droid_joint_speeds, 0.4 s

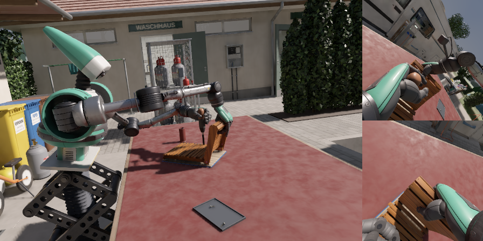R joints 107 -1 -100 32 94 -78 60, 679 -2 140, -34 27 -90, 83 -36 -42, 0, tips 18 39 124, 20 53 125, 5 46 124, -11 46 119, -27 84 110. L joints 44 31 -23 91 99 -46 36, 613 56 211, -12 -99 -8, -99 11 6, 9, tips 15 -35 123, 21 -58 124, 4 -60 124, -12 -63 121, -28 -68 109. Torso joints 181. Base. Camera 359 -1144 481, 12 97 -22, 99 -14 -9

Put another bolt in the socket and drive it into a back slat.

[0.00, 0.00, 0.00, 0.00, 0.00, 0.00, 0.00, 1.00, 0.000, 0.000, 0.000, 0.000, 0.000, 0.000, 0.000, 0.000, 0.000, 0.000, 0.000, 0.000, 0.000, 0.000, 0.000, 0.03, 0.00, -0.03, -0.01, -0.04, 0.01, 0.06, 0.99, 0.001, 0.007, 0.002, 0.000, -0.005, 0.002, 0.000, -0.004, 0.002, 0.000, 0.000, 0.000, 0.000, 0.000, 0.000, 0.000, 0.000, 0.000, 0.000]
